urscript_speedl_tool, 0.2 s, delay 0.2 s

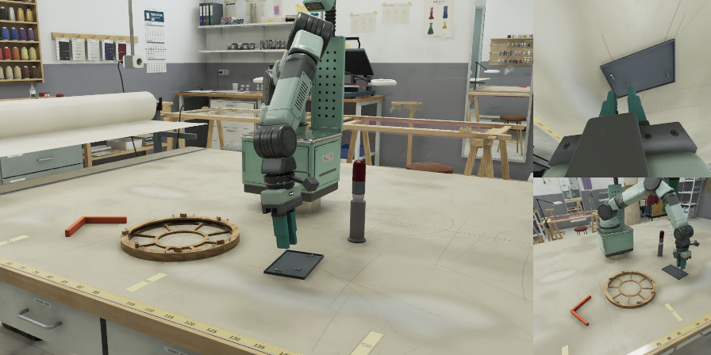R 44 393 1126, 12 99 -8, 53 0 85, 22. Camera 465, 0 22 98, 100 0 0

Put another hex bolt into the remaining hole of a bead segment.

speedl(in_tool([-0.031, 0.006, 0.074, -0.01, 0.13, -0.10]), a=5)
rq_move(209)
